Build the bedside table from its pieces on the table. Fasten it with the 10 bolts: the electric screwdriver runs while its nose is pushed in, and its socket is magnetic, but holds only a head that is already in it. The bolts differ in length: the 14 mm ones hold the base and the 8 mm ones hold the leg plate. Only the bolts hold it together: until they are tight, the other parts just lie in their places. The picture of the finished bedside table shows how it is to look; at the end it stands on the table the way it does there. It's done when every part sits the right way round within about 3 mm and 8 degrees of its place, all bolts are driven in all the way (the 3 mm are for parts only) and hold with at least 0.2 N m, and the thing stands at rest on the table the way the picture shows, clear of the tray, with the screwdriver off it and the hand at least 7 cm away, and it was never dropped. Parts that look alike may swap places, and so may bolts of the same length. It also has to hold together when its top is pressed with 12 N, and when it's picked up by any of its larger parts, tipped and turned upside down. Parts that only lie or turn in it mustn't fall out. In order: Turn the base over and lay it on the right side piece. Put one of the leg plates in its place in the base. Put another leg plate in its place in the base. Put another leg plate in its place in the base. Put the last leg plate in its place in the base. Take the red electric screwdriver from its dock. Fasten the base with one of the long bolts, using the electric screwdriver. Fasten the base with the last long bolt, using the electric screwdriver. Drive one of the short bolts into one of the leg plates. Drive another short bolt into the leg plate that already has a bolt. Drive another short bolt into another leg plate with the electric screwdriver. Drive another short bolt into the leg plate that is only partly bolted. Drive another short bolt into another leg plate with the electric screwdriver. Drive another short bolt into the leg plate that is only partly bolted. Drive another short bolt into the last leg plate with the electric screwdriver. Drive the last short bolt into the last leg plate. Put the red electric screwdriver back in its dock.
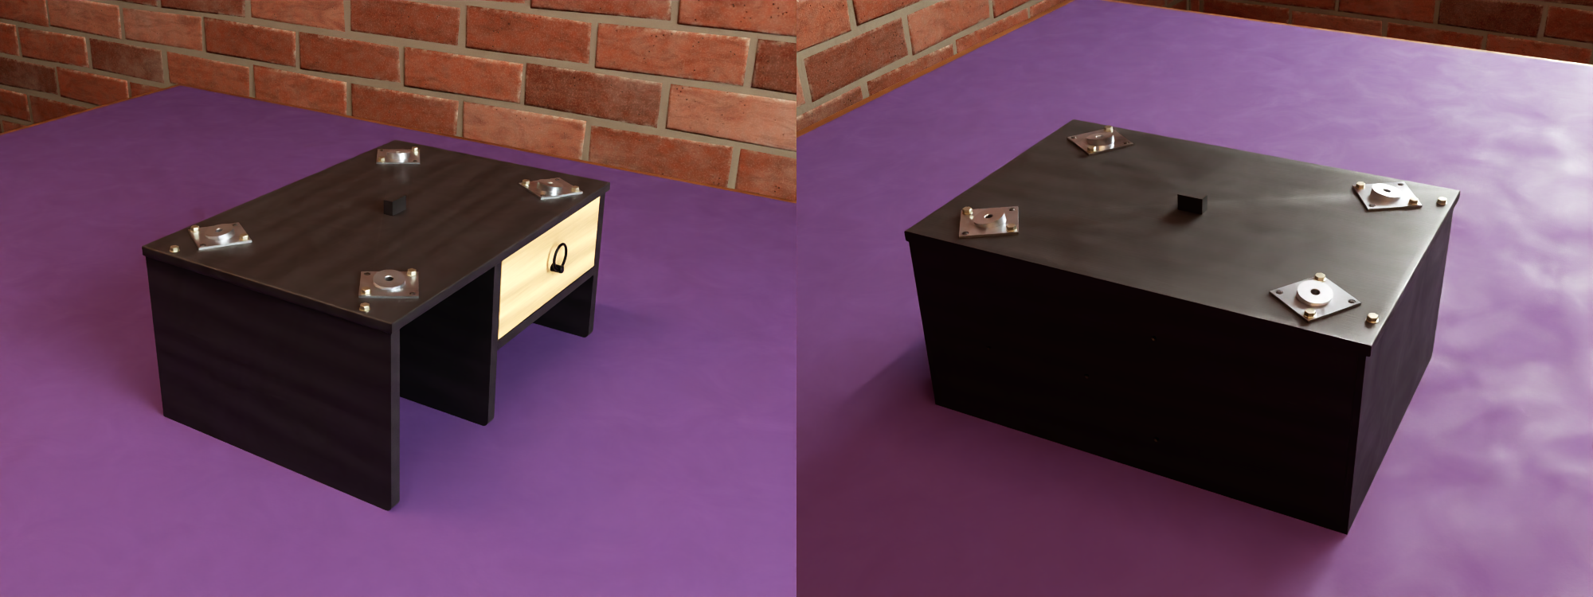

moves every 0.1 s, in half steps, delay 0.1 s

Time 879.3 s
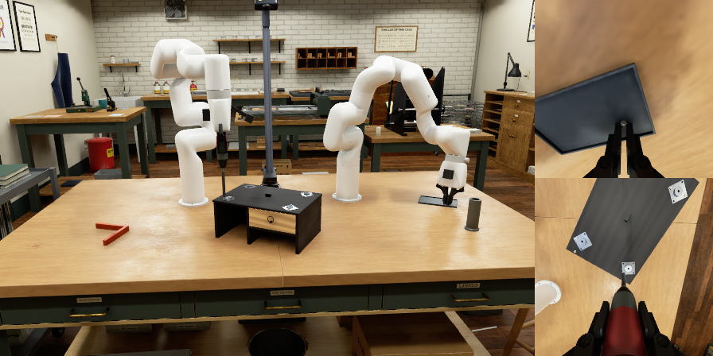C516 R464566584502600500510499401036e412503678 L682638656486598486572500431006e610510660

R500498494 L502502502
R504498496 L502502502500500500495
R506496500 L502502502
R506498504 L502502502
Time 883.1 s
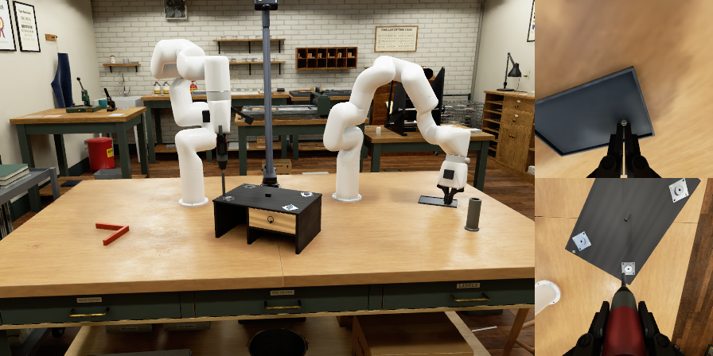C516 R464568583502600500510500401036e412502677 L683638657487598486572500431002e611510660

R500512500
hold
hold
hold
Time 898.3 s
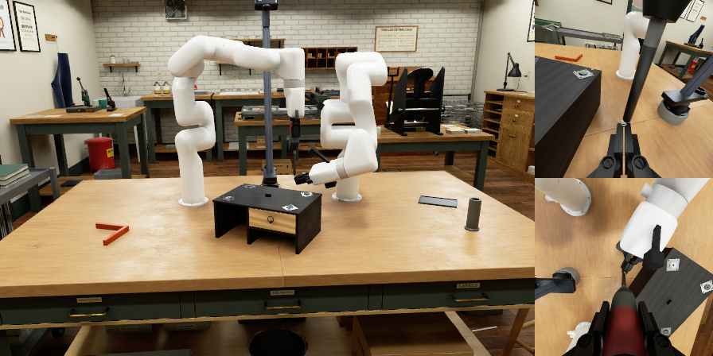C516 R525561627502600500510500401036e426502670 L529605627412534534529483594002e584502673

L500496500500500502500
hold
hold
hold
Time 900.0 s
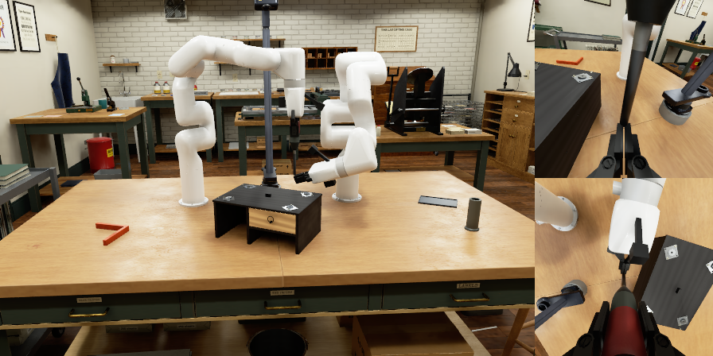C516 R525561627502600499467500406036e427502670 L529604627411534531530491595002e584502676

R500498500498604500500 L498500498488500505500
R502496500500608500500 L498500496488500503500
R502496500500608498500
R502496502500610498500
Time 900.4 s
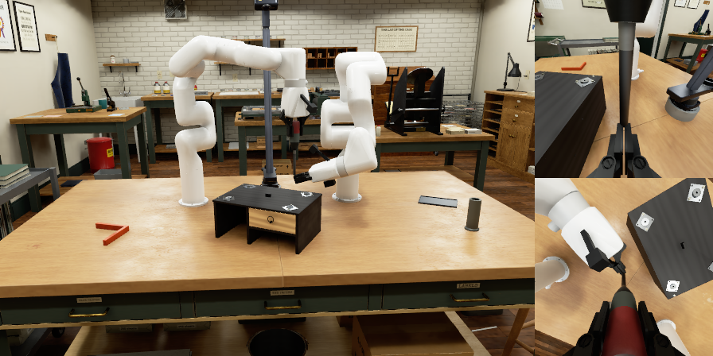C516 R525561627500600498409499459036e427502669 L529605627410534529530500595002e584502677

R500496502500610498500
R500496502500586498500 L500498500
R502496502502522498500
R502498502502482498500 L500498500
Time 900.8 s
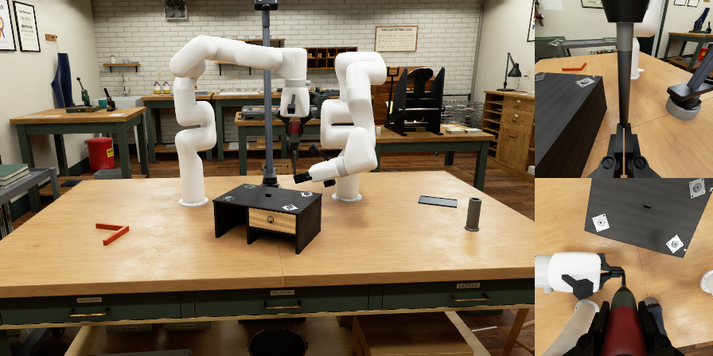C516 R525561628499600497403499523036e428502669 L529604627410534529530500595002e584502677

R500498500502482498500
R500498502
hold
hold
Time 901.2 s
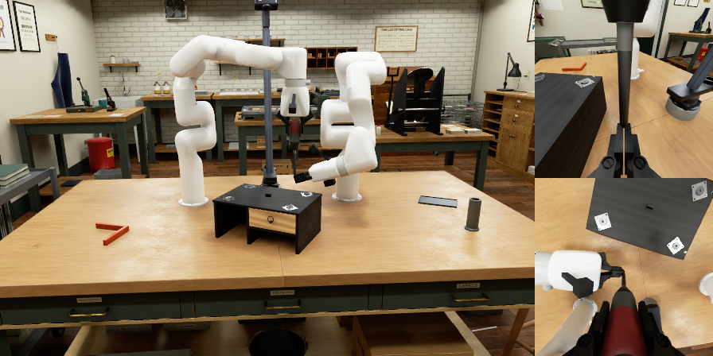C516 R525561628499600497401499514036e428502670 L529604627410534529530500595002e584502677

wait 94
L500500500500498500514
L500500500500498500504
hold
R496492494 L506500498
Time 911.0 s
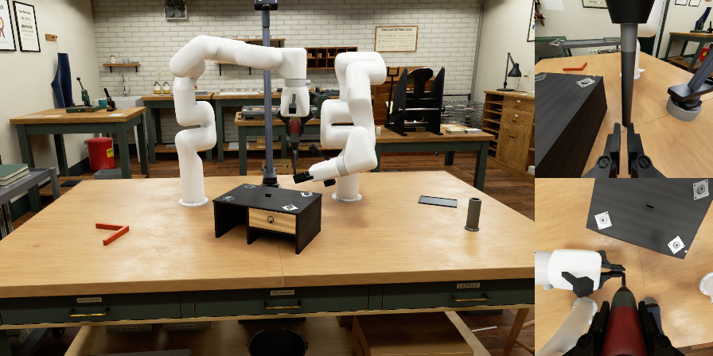C516 R525561628499600498401500514036e428502670 L529604627410534528530500596013e584502678

R493484491 L514500497
R478476478 L529500490
R459474463 L543500487500502500530
R440476443 L560500480
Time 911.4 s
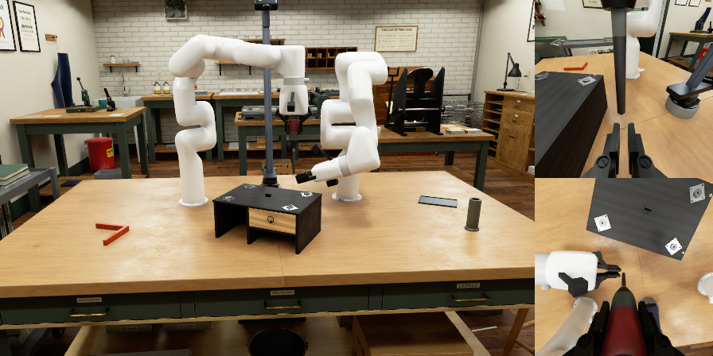C516 R523559626499600498401500514036e427502670 L532604626410534528529500596010e585502677

R431484435 L570500477
R423492428 L580502474
R423498430 L582502474
R425502432 L580500474
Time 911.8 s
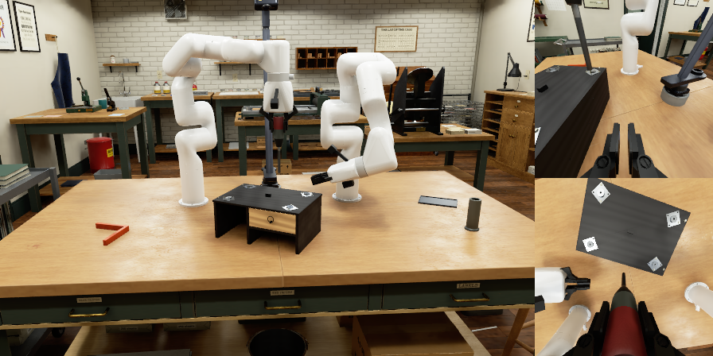C516 R508555612500600498401500514036e422502673 L547604621410534528530500595010e587503671

R425502428 L572500477
R425506428 L555500482
R421510430 L537500489
R423512432 L516500495
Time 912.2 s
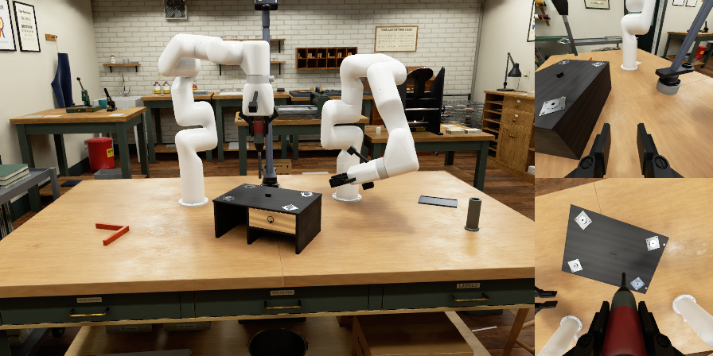C516 R492556596500600498401500514036e419502674 L562604616410534528530500595038e591504663

R425514430 L506500496
R438520441
R453522456
R470518472
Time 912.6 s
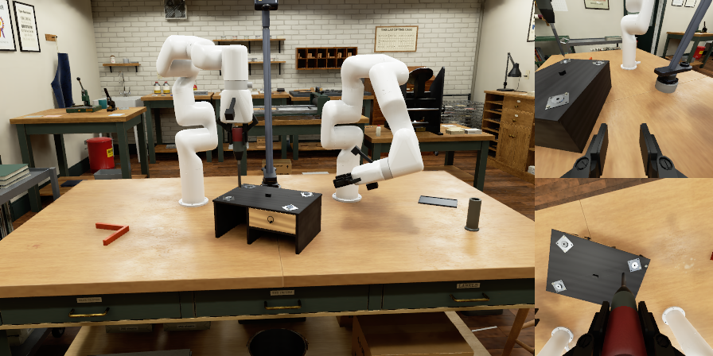C516 R475561581500600498401500514036e419502672 L565604615410534528530500595040e591505662

R489514487
R500506498
hold
hold
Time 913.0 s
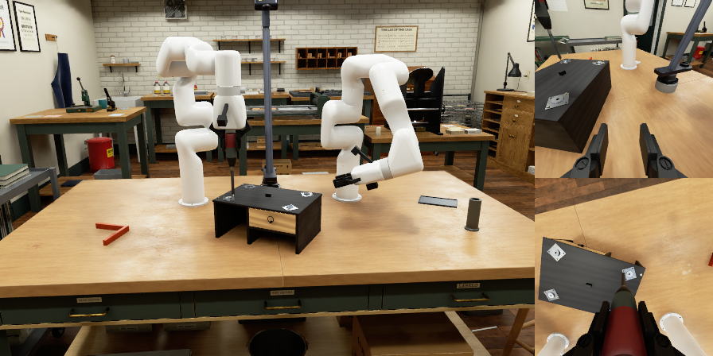C516 R472564578499600498401500514036e419502672 L565604615410534528530500595040e591505662

R500496500
hold
hold
hold
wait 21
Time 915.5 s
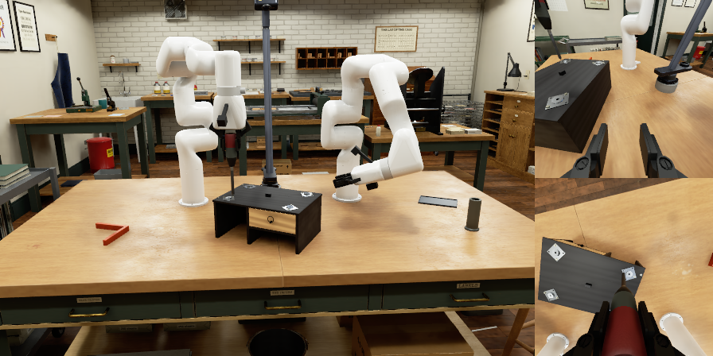C516 R472564578499600498401500514036e419502672 L565604615410534528530500595040e591505662

hold
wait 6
R500500498
R500502496
R500506496
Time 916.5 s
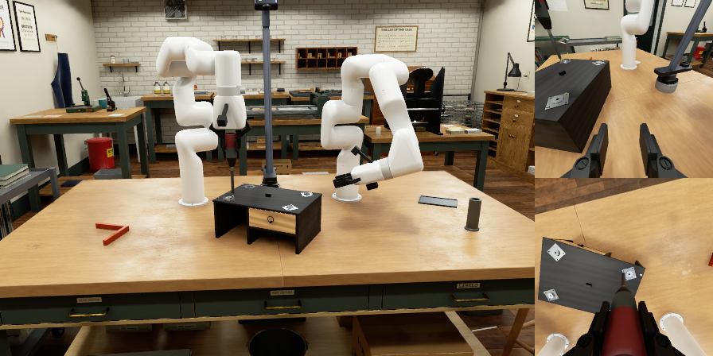C516 R472564578499600498401500514036e419502672 L565604615410534528530500595040e591505662

R500508496
R498508498
hold
R500498502
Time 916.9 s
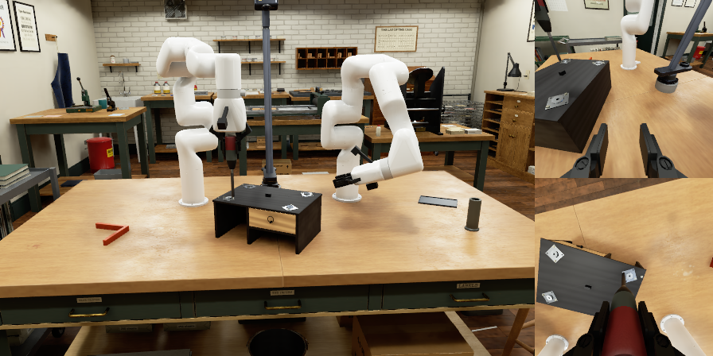C516 R472566577499600498401500514036e420502671 L565604615410534528530500595040e591505662

R502498504
R500500502
R496498498
R498498496
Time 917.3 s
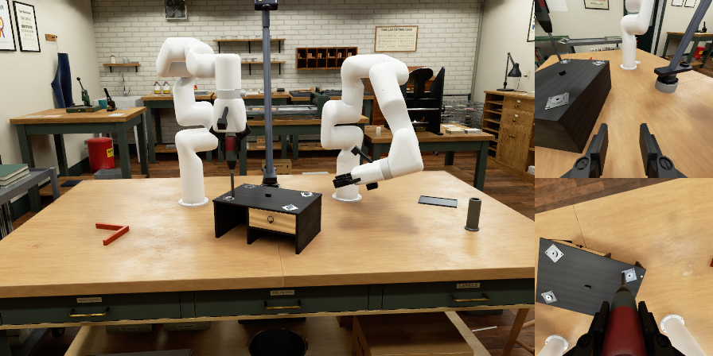C516 R472566578499600498401500514036e419502671 L565604615410534528530500595040e591505662

R502498494
R506500498
R506498502
R502498504
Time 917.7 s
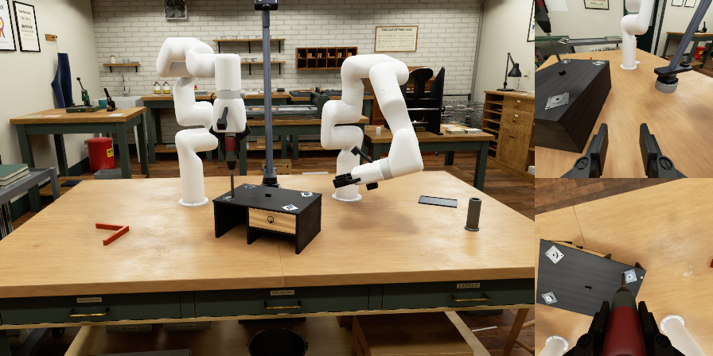C516 R472566577499600498401500514036e420502671 L565604615410534528530500595040e591505662

R498498506
R494498502
R494498498
R496498494
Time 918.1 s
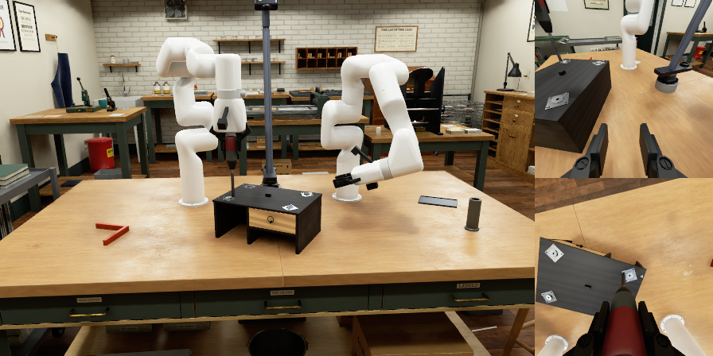C516 R472566578499600498401500514036e419502671 L565604615410534528530500595040e591505662

R502498494
R504500498
R504500504
hold
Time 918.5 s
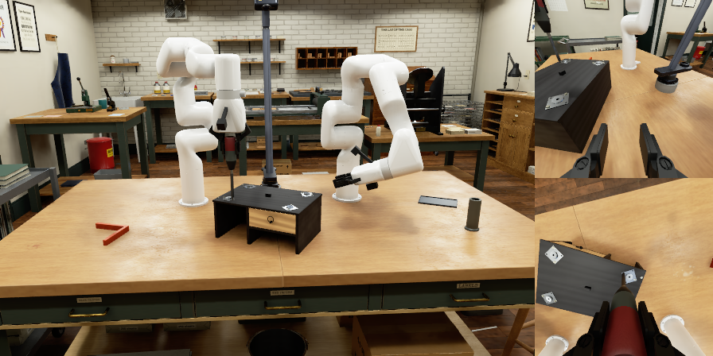C516 R472566577499600498401500514036e420502671 L565604615410534528530500595040e591505662

hold
R500500500
hold
hold
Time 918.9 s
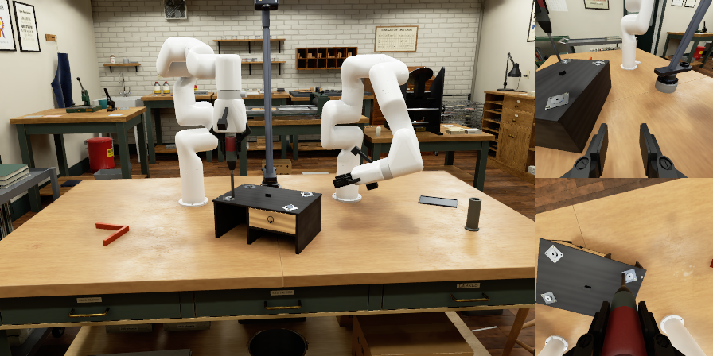C516 R472566577499600498401500514036e420502671 L565604615410534528530500595040e591505662

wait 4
R500500500
R500506500
R500510500
R500512500
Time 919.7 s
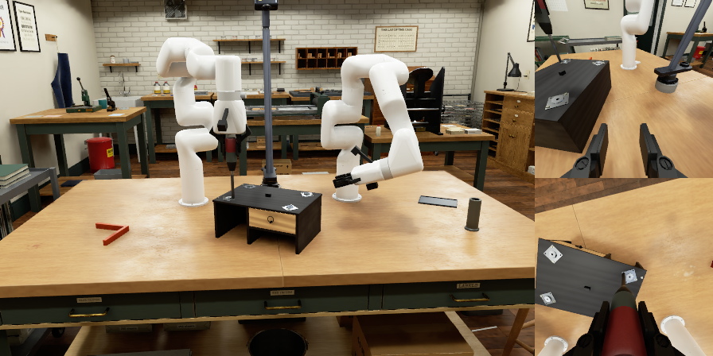C516 R472567577499600498401500514036e420502671 L565604615410534528530500595040e591505662

R500514500
R500514500
hold
hold
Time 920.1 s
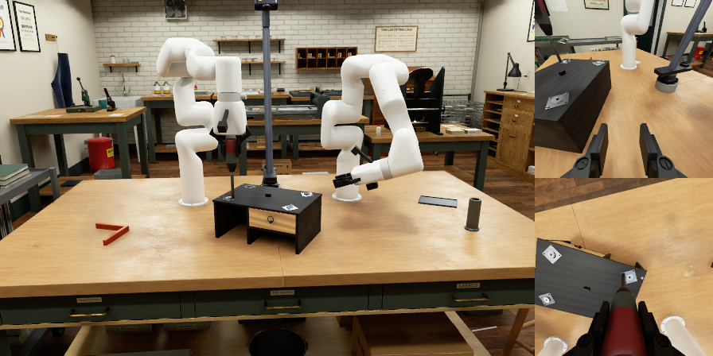C516 R472568577499600498401499514036e420502671 L565604615410534528530500595040e591505662

hold
hold
hold
R500512502
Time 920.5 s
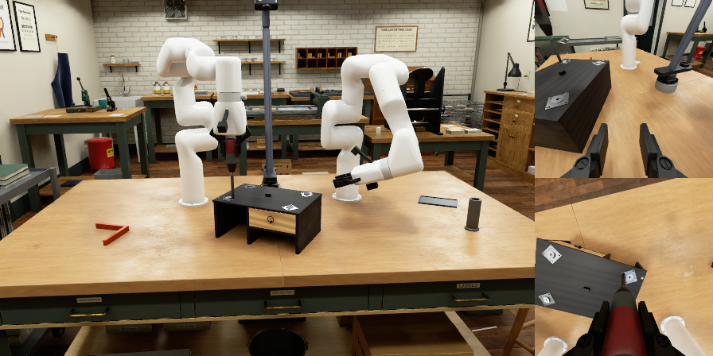C516 R472568577499600498401499514036e420502670 L565604615410534528530500595040e591505662

hold
R500512500
R500512500
hold
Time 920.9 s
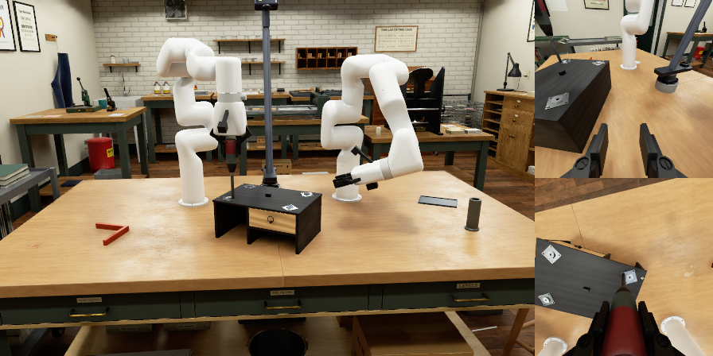C516 R472568577499600498401499514036e420502670 L565604615410534528530500595040e591505662

R500512502
R500514502
hold
hold
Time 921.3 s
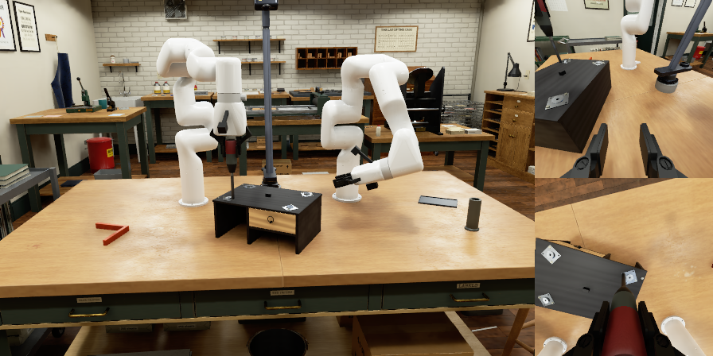C516 R472569577499600498401499514036e420502671 L565604615410534528530500595040e591505662

hold
R500514500
hold
hold
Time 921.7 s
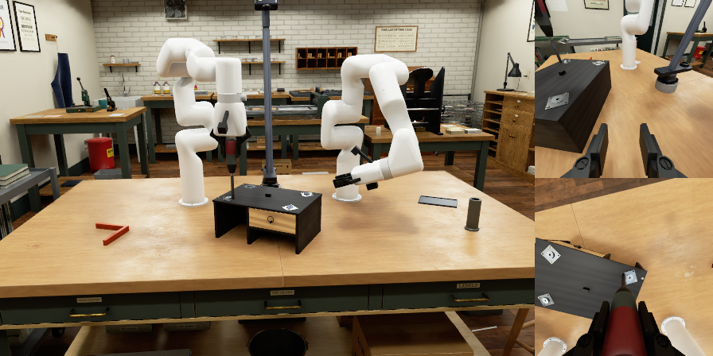C516 R472569577499600498401499514036e420502671 L565604615410534528530500595040e591505662

hold
hold
R500514502
hold
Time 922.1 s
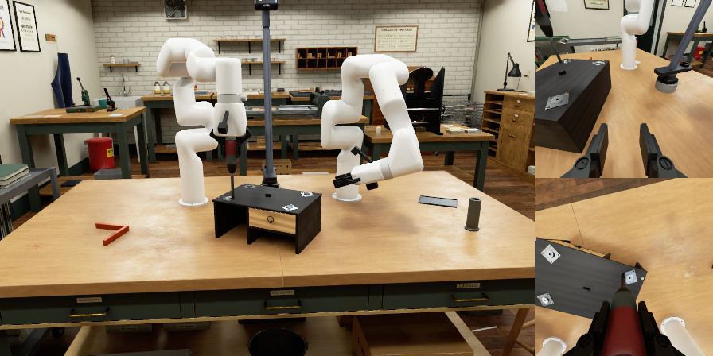C516 R472569577499600498401499513036e420502670 L565604615410534528530500595040e591505662

hold
hold
hold
hold
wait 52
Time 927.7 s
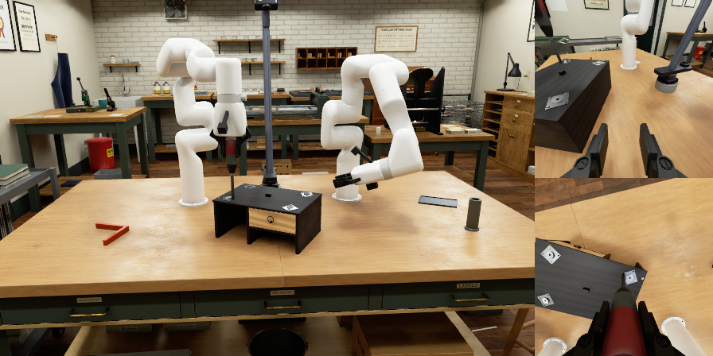C516 R472569577499600498401499514036e420502671 L565604615410534528530500595040e591505662

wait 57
R500512500 L500500500502498500518
R498504500 L498496502510496499500
R498494500 L496492502518494497500
R500486502 L490486501533490492500
R502480502 L486482503547484489500
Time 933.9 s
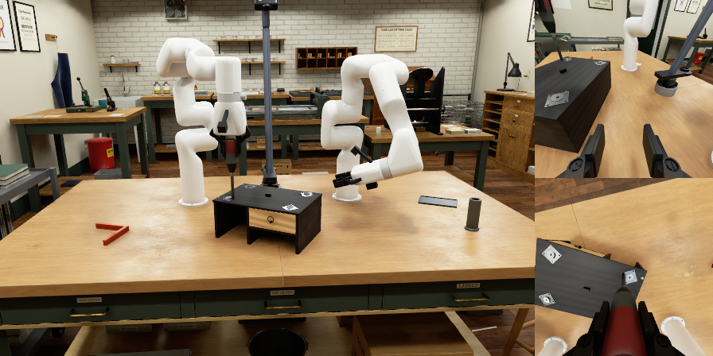C516 R472568577499600498401500514036e420502671 L564603616410533528526490596057e591505662

R506474504 L484478503555482490500
R511478509 L486478503557482490500
R526480524 L486476503559482488500
R543476539 L484476505561482489500
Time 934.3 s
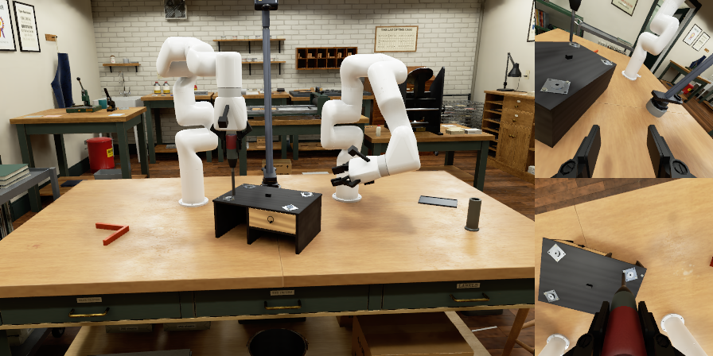C516 R474564579499600498401500514036e420502672 L560598616409528529511449585058e590504665

R556478554 L484476503559484488500
R563484563 L486476503561486489500
R571488569 L486474503561486489500
R571490569 L486474505561486489500
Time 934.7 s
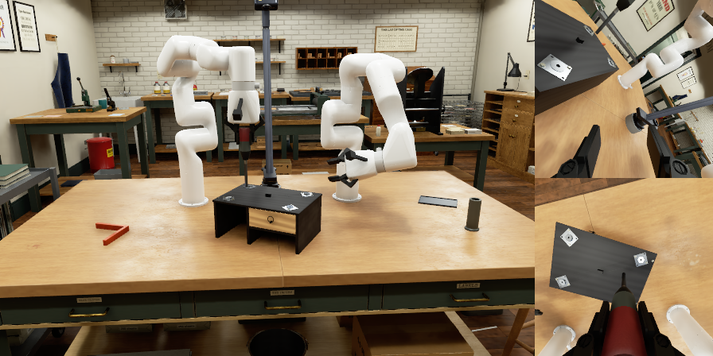C516 R485560589500600498401500514036e419502674 L557593617408524530498419559058e590503667

R569492567 L486476505561486489500
R571492567 L486478505563488489500
R571498565 L486476505561488489500
R571502567 L486474505561490489500
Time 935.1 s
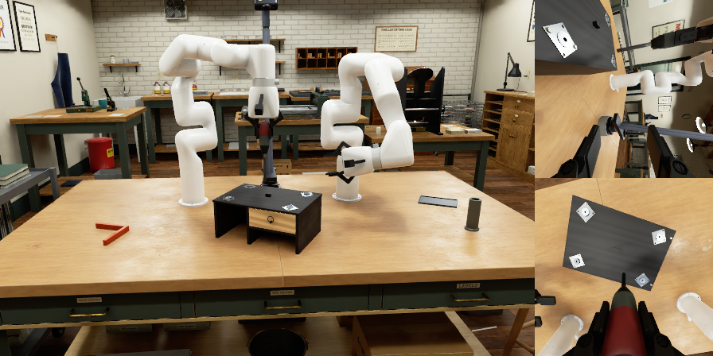C516 R500559604499600498401500514036e420502675 L554588617406518530486402515058e589503669

R569504565 L486476505563490489500
R567504563 L486476505563492487500
R568506561 L486474503563492487500
R558508554 L486474503561492489500
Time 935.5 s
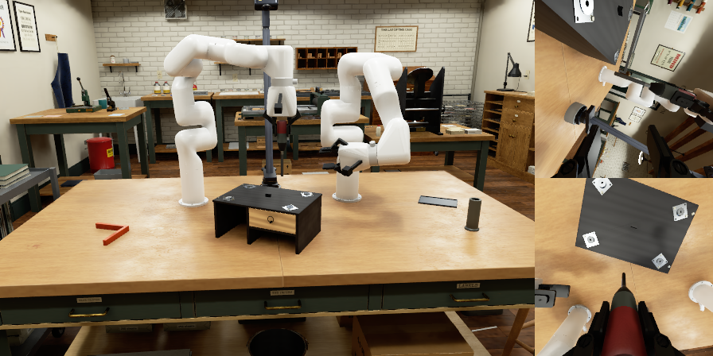C516 R515560619499600498401500514036e424502673 L551583618406513531477408468058e589503672

R541508537 L485478507561494489500
R524504522 L486476505563494489500
R509502509 L486476505561494489500
L487476507561496487500
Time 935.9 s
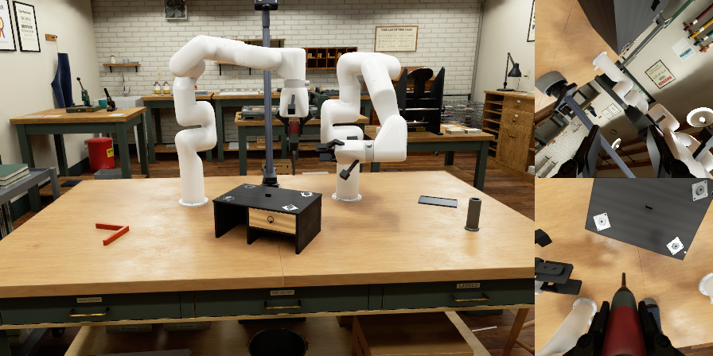C516 R525562628499600498401500514036e427502670 L547577619405506530472441425058e588502676

L487476507563498487500
L485478507559498488500
L481482509551498492500
L479484508541498493500
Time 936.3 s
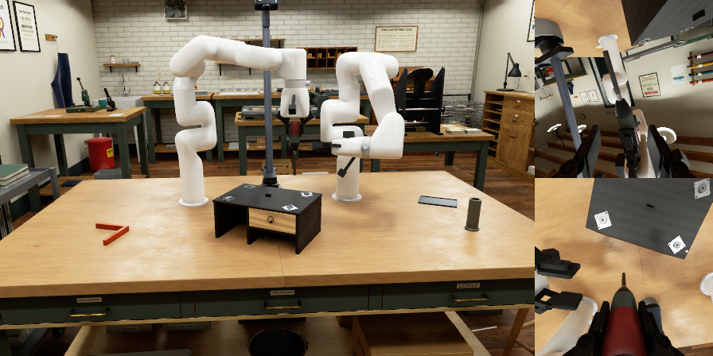C516 R525562628499600498401500514036e427502670 L544572621405502530470483406058e587502679

L475490510526500496500
L473496508510500499500
L477498506
L486498503
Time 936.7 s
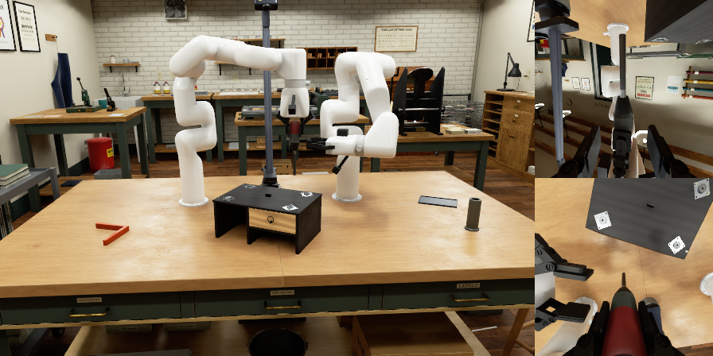C516 R525562628499600498401500514036e427502670 L539571623405499530470500405058e586502681

hold
hold
L500500500
hold
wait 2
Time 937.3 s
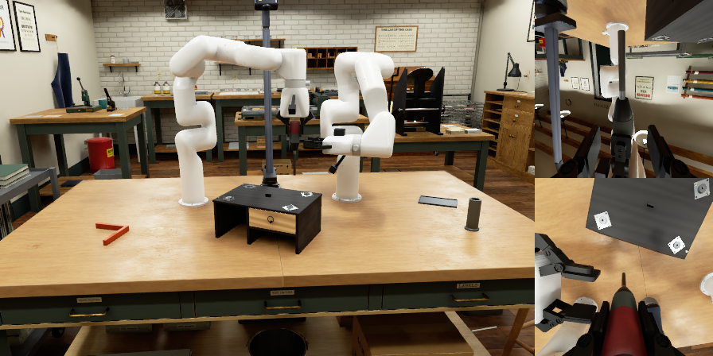C516 R525562628499600498401500514036e427502670 L538570623405499530470499405058e586502682

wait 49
L498500502
L494500504
L485502507
L477502510
L469502514
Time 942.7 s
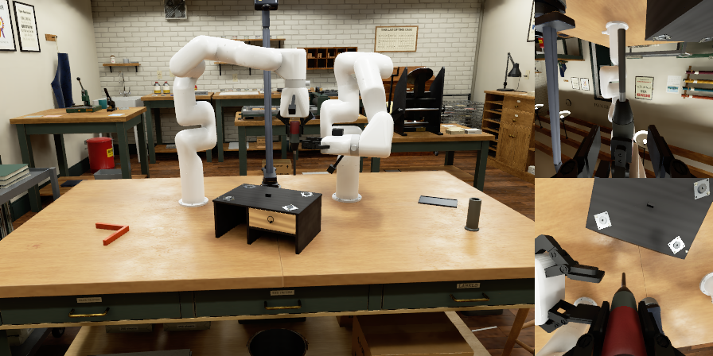C516 R525562628499600498401500514036e427502670 L535571624405499530470499405058e586502683

L465502513
L465502513e504502524
L467502512
L475500506500498498500
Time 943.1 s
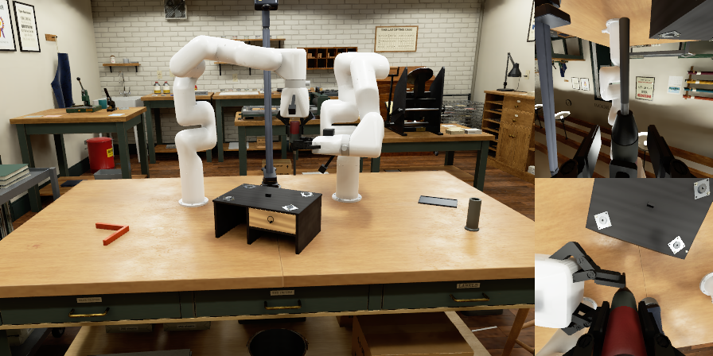C516 R525562628499600498401500514036e427502670 L528571627405499530470499405058e586502687

L482500505
L490500501
hold
hold
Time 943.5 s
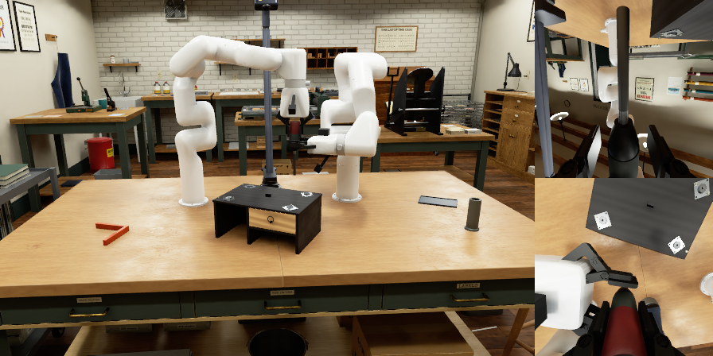C516 R525562628499600498401500514036e427502670 L524571628405500530470500405058e586502690

L500500500500500500460
L500500500500500500460
L500500500500500500460
hold
L500500500500500500460
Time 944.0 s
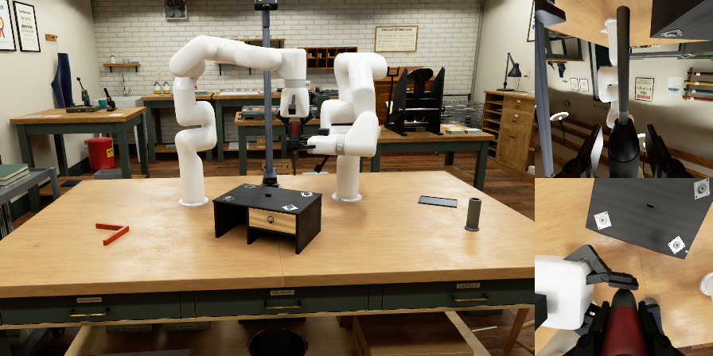C516 R525562628499600498401500514036e427502670 L524571628405500530470500405049e586502690

L500500500500500500460
hold
hold
hold
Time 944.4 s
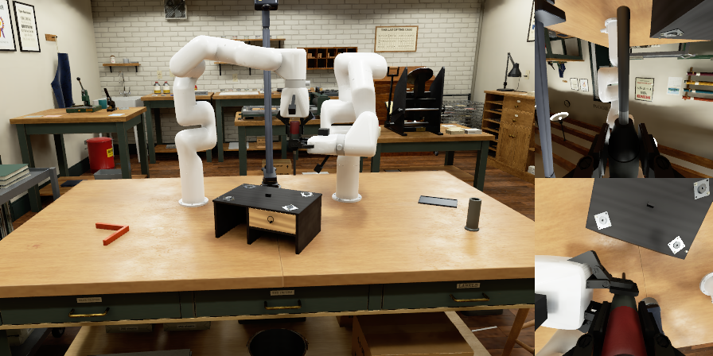C516 R525562628499600498401500514036e427502670 L524571628405500530470500405035e586502690

hold
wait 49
R500500500500500500524
hold
hold
